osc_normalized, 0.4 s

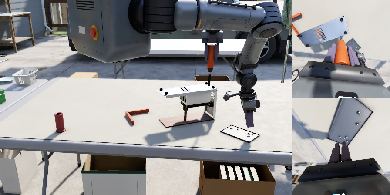R 529 -262 69, 12 -13 -98, 72 69 0, 9. L 519 -25 326, 0 0 -100, 67 -74 0, 35. Base. Camera -522 -924 642, 55 75 -36, 80 -60 -2

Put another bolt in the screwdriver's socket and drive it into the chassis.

[0.037, -0.061, -0.197, -0.080, -0.077, 0.100, 0.79, 0.000, 0.000, 0.000, 0.000, 0.000, 0.000, 0.48, 0.000, 0.000, 0.000]
